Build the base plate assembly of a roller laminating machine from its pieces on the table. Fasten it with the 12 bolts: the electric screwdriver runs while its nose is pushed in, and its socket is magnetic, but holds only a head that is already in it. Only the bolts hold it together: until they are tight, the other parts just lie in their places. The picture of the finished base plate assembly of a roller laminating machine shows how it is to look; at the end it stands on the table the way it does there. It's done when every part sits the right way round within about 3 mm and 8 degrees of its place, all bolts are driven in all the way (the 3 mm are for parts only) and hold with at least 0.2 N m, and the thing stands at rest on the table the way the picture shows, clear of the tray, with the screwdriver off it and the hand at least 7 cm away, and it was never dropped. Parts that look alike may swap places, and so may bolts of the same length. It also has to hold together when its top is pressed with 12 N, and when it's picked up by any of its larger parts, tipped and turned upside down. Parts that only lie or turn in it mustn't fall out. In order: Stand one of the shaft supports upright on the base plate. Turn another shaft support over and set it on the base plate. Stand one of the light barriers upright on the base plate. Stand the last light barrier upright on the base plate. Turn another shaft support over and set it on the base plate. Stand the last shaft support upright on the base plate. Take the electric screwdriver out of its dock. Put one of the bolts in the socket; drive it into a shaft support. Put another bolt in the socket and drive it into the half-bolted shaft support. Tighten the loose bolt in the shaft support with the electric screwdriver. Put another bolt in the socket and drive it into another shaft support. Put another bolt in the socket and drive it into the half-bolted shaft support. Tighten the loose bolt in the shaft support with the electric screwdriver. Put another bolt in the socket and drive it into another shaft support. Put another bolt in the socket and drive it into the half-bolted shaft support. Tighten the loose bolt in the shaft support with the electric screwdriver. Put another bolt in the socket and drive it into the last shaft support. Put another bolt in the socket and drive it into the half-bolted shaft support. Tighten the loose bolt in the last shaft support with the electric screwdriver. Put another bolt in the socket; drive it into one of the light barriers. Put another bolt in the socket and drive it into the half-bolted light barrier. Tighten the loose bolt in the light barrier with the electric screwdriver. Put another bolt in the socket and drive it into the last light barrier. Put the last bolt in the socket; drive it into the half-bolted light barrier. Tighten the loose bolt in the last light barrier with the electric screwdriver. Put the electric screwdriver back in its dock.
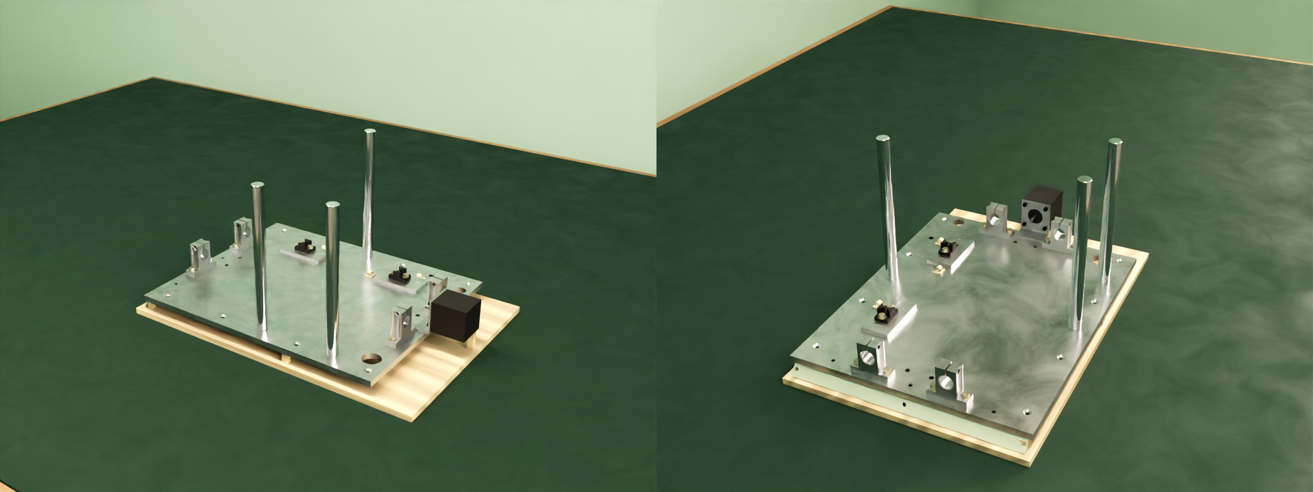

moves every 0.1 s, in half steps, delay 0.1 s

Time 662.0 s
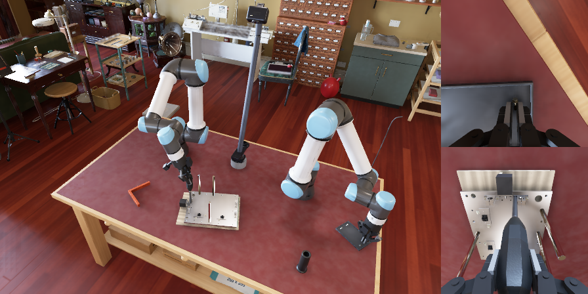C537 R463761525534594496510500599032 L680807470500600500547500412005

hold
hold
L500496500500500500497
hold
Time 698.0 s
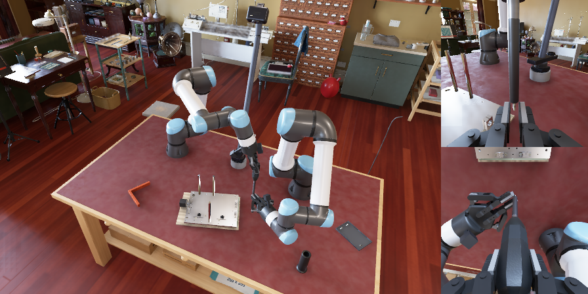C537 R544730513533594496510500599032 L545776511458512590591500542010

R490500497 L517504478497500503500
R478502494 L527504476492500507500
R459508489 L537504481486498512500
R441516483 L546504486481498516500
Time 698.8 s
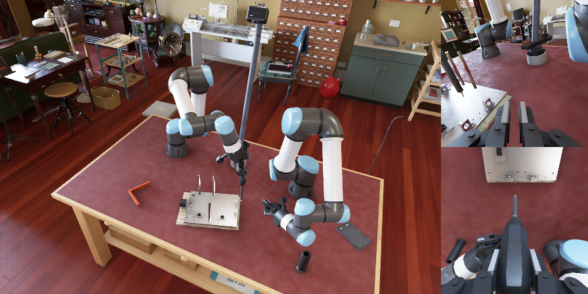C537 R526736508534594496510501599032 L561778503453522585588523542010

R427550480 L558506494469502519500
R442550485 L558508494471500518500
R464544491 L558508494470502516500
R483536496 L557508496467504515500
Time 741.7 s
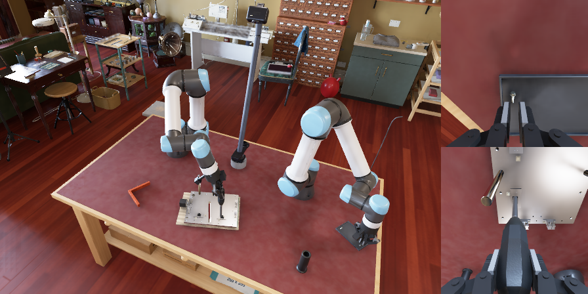C537 R503760500534594496510500600032 L675804466511599506450500587010

R500512500 L499510498507506486500
L498510501
L499506498499502498503
L501502497500502500503
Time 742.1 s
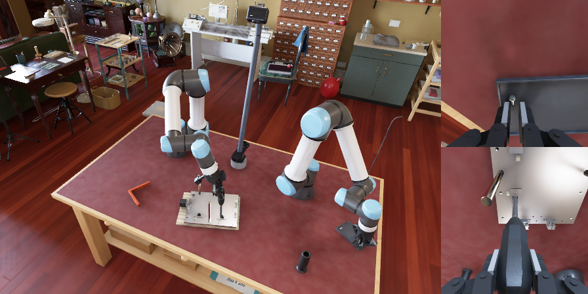C537 R503760500534594496510500600032 L674806466520597510454500589010

L501502497500500500494
hold
hold
hold
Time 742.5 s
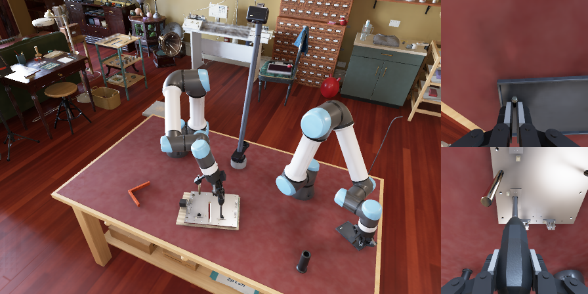C537 R503760500534594496510500600032 L674806465520597510454500589005

hold
hold
R500512500
hold
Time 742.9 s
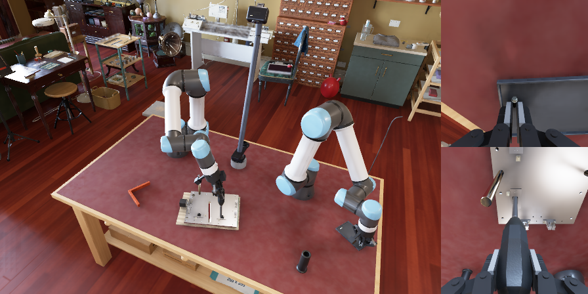C537 R503760500534594496510500600032 L674806465520598510454500589005

hold
hold
L501500502
L498500505
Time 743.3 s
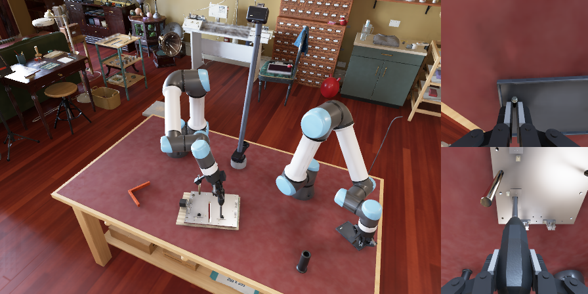C537 R503760500534594497510500600032 L674806465520598510454500589005

L496500506499500503500
L498500505494500511500
L499502503489500522500
L501502502487500527500
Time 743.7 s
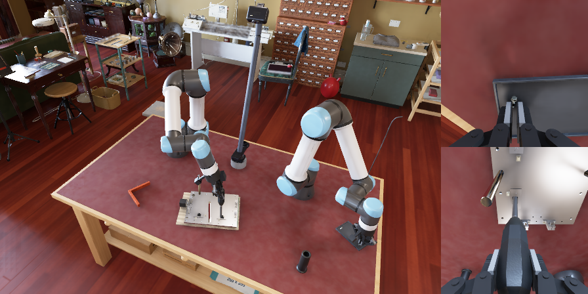C537 R504760500534594497510500600032 L674806466514599507454500589005

L502502499486500525500
L499500498491500515500
L495500498
L495502498
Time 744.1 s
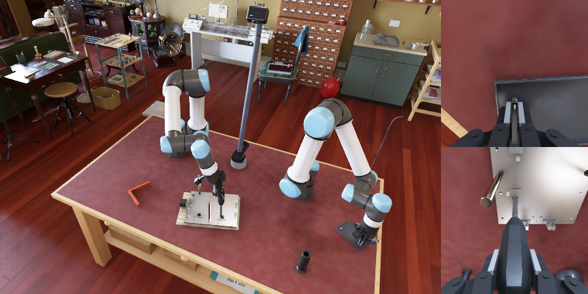C537 R503760500534594497510500600032 L674806466500600500454500589005

L497504499
L500504500
hold
hold
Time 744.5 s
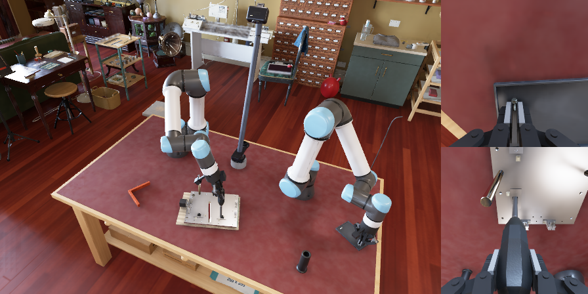C537 R503760500534594497510500600032 L673807466500600500454500589005

hold
hold
L500502500
L500500500
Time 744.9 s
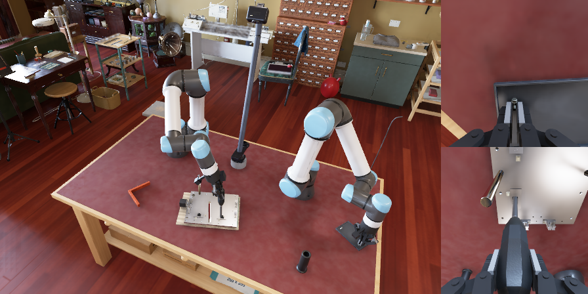C537 R503760500534594497510500600032 L673807466500600500454500589005

hold
hold
hold
hold
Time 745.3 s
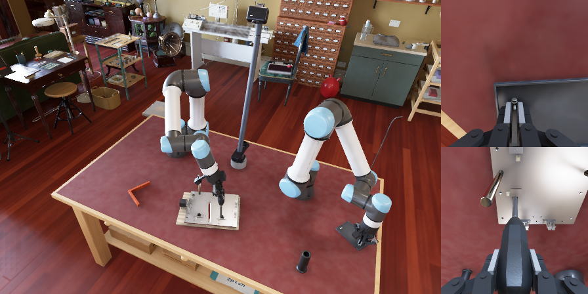C537 R503760500534594497510500600032 L673807466500600500454500589005

hold
L500502500
hold
hold
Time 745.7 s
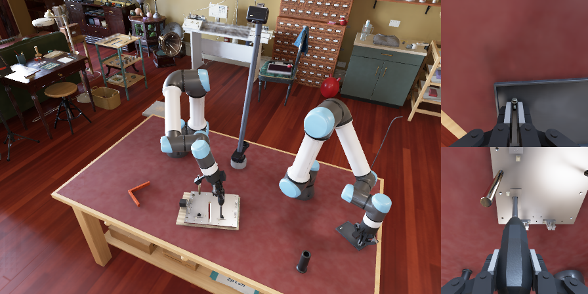C537 R503760500534594497510500600032 L673807466500600500454500589005

hold
L500500500
hold
hold
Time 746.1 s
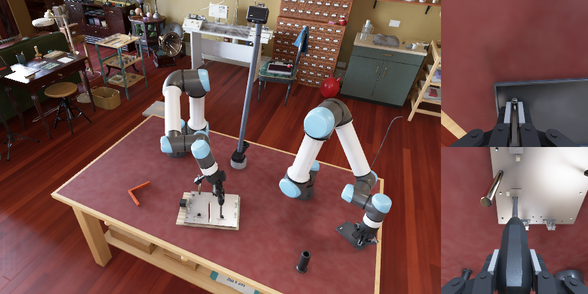C537 R503760500534594497510500600032 L673807466500600500454500589005

hold
hold
hold
hold
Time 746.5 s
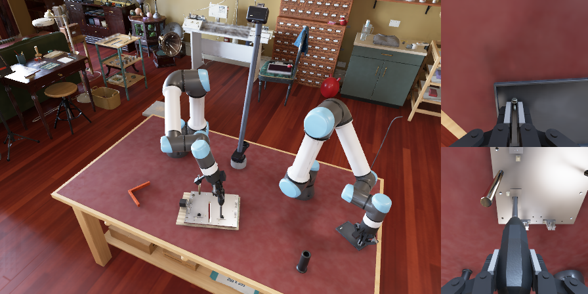C537 R503760500534594497510500600032 L673807466500600500454500589005

hold
hold
hold
hold
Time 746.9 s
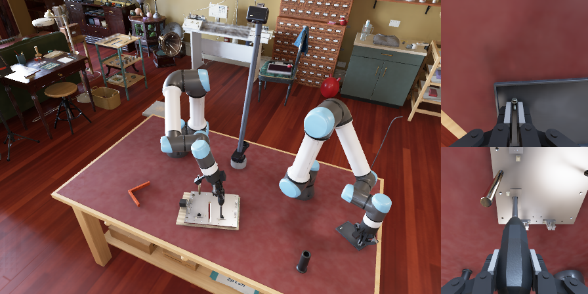C537 R503760500534594497510500600032 L673807466500600500454500589005

hold
hold
hold
hold
